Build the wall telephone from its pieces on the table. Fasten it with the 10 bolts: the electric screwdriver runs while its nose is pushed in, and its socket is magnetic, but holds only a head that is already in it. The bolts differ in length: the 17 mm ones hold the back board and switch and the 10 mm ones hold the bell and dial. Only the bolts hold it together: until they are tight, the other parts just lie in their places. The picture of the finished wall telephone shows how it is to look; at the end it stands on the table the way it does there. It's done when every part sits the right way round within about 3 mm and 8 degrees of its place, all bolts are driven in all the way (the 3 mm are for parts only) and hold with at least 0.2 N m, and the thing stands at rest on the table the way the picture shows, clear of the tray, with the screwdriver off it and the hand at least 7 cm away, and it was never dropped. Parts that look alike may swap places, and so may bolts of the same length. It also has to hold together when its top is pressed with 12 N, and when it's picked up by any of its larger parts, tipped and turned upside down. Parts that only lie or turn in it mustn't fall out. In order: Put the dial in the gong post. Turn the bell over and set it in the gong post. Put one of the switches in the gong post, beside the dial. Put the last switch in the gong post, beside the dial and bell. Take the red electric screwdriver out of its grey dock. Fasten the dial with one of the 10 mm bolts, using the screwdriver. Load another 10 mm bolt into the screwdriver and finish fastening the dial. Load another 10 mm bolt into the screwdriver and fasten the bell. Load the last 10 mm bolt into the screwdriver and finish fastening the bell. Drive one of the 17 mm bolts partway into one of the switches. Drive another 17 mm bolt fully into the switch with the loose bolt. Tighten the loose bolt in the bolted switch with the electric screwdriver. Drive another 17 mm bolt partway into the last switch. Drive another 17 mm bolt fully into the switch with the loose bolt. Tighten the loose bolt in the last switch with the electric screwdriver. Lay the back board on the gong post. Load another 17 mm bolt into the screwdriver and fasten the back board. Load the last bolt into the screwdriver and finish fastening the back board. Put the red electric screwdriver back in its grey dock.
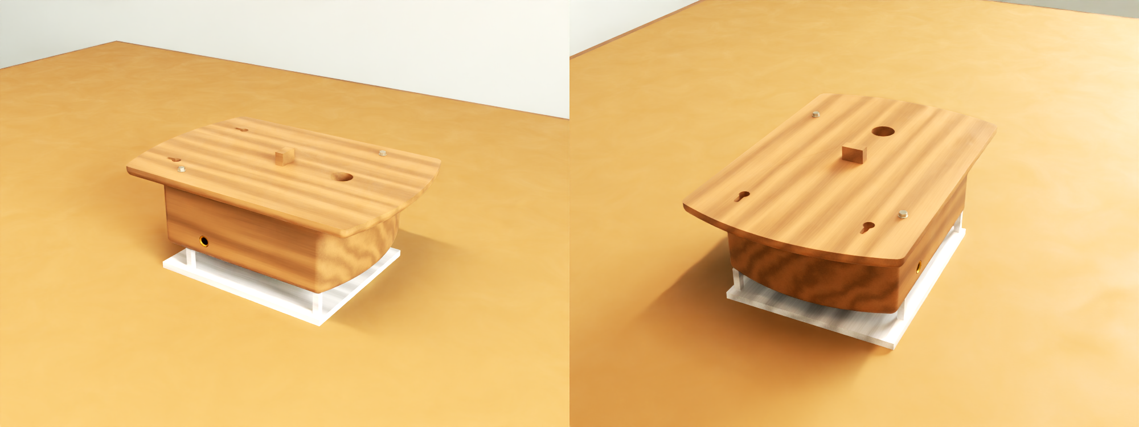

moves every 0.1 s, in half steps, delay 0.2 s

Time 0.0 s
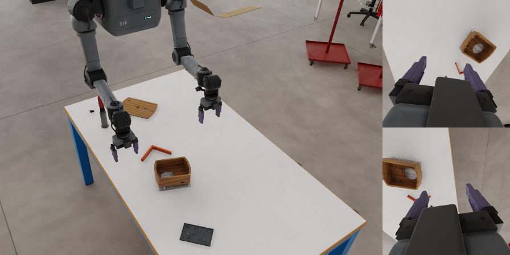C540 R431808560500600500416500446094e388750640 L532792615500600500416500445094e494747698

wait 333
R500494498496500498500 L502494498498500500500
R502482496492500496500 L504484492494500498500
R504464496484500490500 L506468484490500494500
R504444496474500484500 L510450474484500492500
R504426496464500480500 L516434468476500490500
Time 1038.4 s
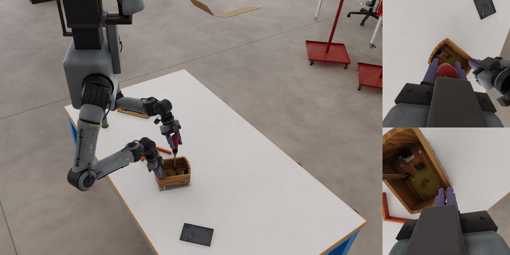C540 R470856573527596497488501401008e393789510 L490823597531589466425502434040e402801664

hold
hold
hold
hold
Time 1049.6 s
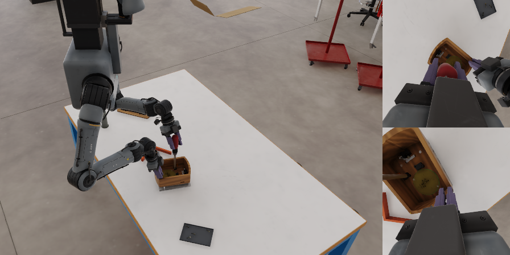C540 R470856573527596497488501401008e393789510 L490824597531589466425501434040e401801664

hold
hold
hold
hold
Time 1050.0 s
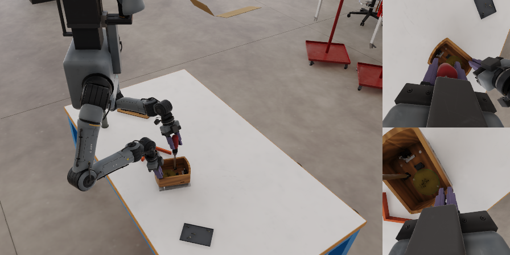C540 R470856573527596497488501401008e393789510 L490824597531589466425501434040e401801664

hold
hold
hold
hold
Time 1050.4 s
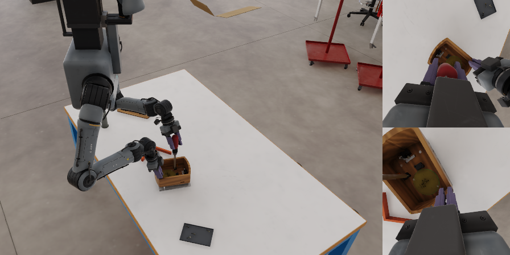C540 R470856573527596497488501401008e393789510 L490824597531589466425501434040e401801663

hold
hold
hold
hold
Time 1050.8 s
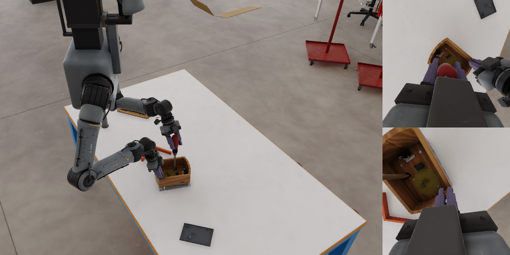C540 R470856573527596497488501401008e393789510 L490824597531589466425501434040e401801663

hold
hold
hold
hold
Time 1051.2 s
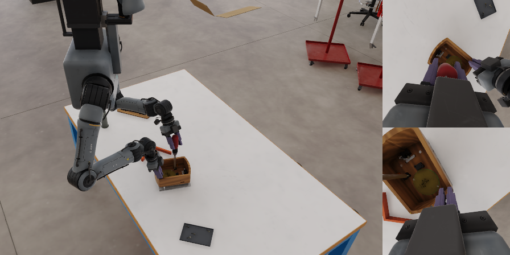C540 R470856573527596497488501401008e393789510 L490824597531589466425501434040e401801664

hold
hold
hold
hold
